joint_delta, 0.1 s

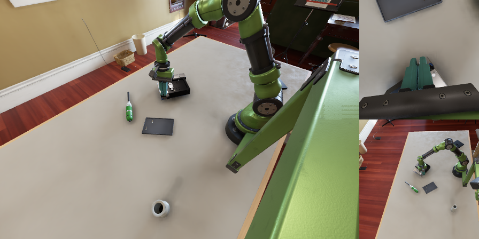R joints -17 31 -9 97 -2 67 41, 418 111 87, -8 16 -98, 86 50 1, 6. Camera 28 444 537, 38 -45 -81, -76 -65 0

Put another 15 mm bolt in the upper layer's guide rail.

R457477458528441446564494
